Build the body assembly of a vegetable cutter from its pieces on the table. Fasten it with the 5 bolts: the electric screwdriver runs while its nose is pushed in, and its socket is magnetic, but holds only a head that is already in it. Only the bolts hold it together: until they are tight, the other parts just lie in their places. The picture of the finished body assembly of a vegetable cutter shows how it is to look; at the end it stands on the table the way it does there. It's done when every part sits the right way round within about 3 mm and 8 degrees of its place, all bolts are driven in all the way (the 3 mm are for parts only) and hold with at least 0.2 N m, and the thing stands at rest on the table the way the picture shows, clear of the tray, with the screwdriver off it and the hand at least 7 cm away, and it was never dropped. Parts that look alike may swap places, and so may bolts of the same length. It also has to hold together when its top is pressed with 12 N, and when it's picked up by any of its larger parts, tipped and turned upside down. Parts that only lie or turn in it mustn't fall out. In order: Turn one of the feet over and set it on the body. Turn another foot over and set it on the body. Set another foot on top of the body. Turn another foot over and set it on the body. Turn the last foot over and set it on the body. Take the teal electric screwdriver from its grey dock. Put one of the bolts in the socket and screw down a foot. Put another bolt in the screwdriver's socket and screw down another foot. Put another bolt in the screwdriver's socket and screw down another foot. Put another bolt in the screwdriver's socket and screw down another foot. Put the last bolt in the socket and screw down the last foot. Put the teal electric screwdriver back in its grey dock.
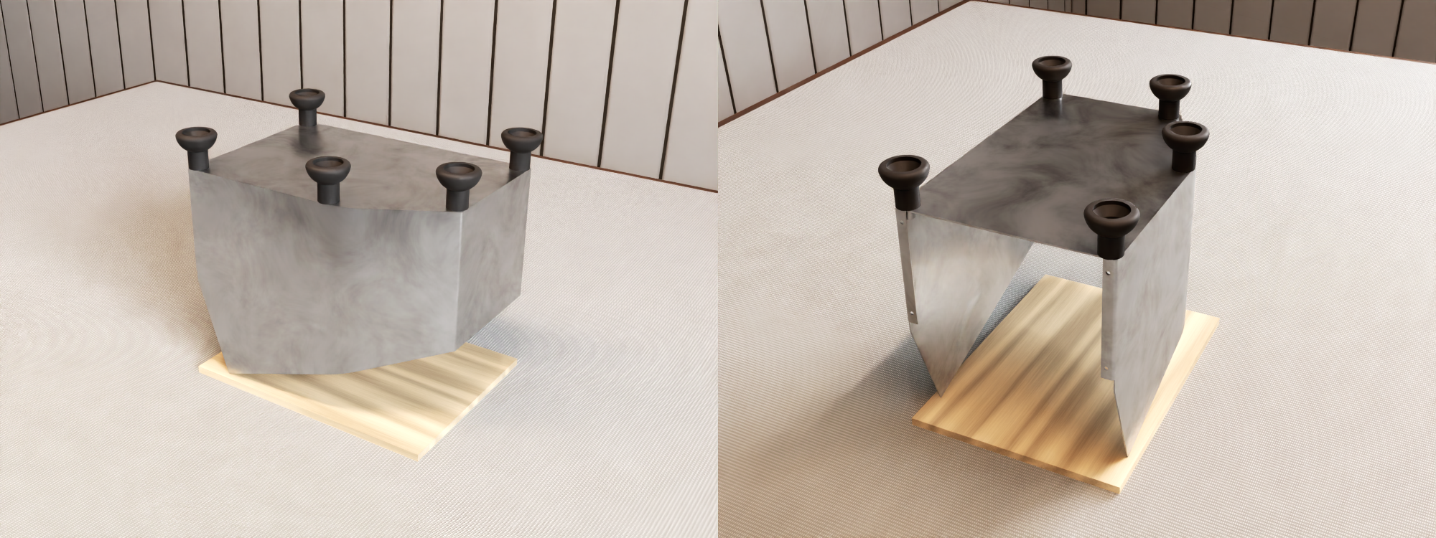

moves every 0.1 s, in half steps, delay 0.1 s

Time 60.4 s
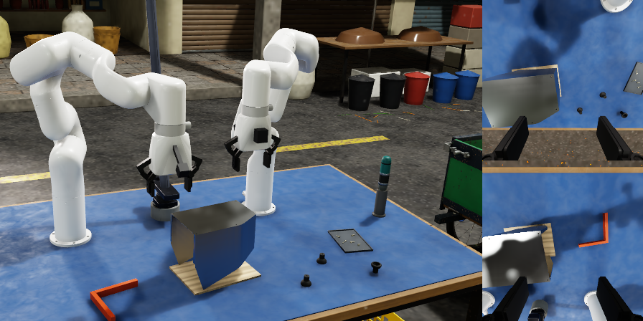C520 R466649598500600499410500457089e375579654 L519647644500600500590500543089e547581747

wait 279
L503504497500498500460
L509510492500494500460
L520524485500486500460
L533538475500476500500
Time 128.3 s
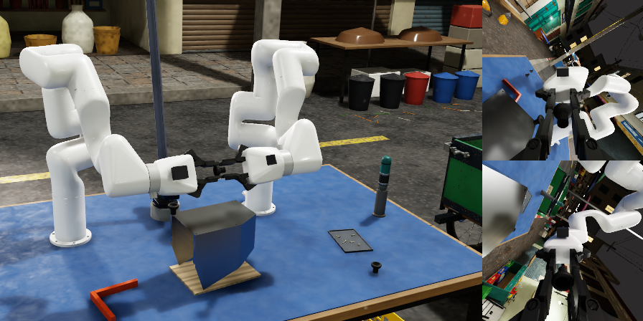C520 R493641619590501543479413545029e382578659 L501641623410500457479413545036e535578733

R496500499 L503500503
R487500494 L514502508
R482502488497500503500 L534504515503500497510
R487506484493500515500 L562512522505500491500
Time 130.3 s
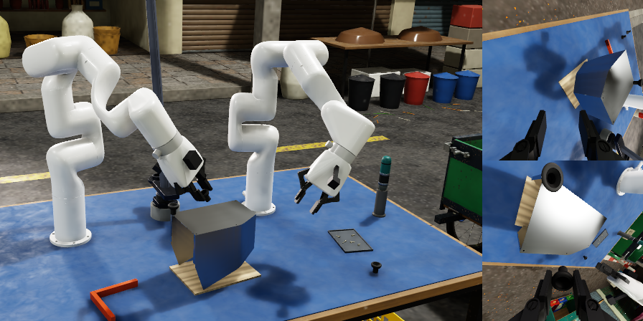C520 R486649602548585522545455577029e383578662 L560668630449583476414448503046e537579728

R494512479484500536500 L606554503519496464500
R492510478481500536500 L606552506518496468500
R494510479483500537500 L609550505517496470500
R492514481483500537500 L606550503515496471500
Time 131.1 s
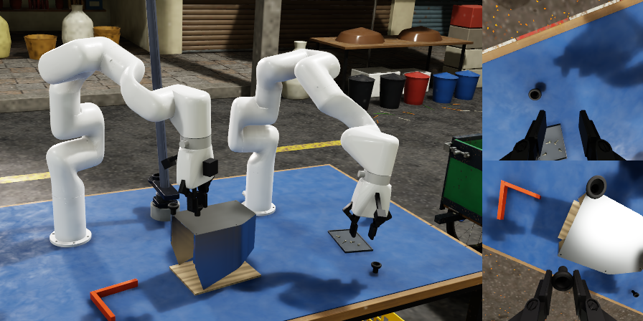C520 R484655594503600501557498582029e395580654 L604689631490599495401490491046e542586704

R500524497 L543566504504498488500
R498510499 L516554503
L504532498500500497500
R500500500 L502516501
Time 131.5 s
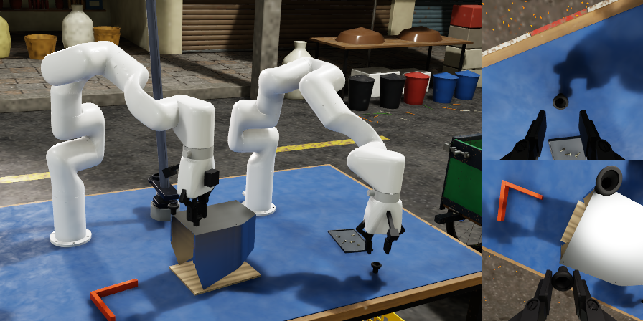C520 R484661594500600499557501582029e396580653 L614701631499600500400499490046e545592694

hold
L500500500
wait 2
L500500500
hold
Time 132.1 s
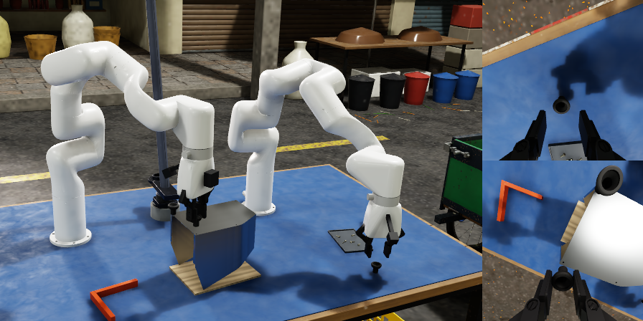C520 R484661594500600499557500582029e396580653 L614703631500600500401500490046e545592694

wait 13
R500502500
R502508501 L500508500
R502516501 L500520500
R502524501 L500536500
R503526500 L500540500
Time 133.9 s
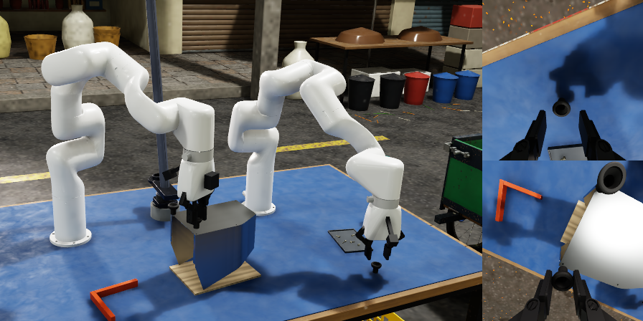C520 R484663594500600499557500582029e397580653 L614706631500600500401500490046e545592693

R500522500 L500534500
R498514499 L500522500
L502510501
R500502500
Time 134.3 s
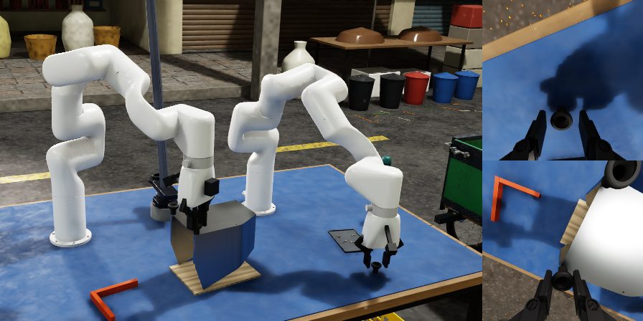C520 R484667594500600499557500582029e398581652 L614712632500600500401500490046e546595690

hold
R500502500500500500515 L500498500500500500460
L500500500500500500460
L500500500500500500460
hold
